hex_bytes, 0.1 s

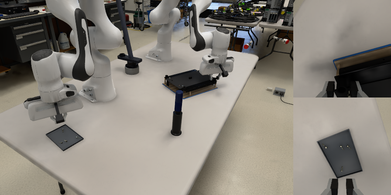R -361 520 700, 0 100 0, -89 0 -46, 13. L 407 550 1152, 0 100 0, -98 0 -21, 25. Camera 1375, 0 51 86, 100 1 0

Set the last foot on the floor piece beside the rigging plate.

800800800800800800D517F47F17B3800800800AEC
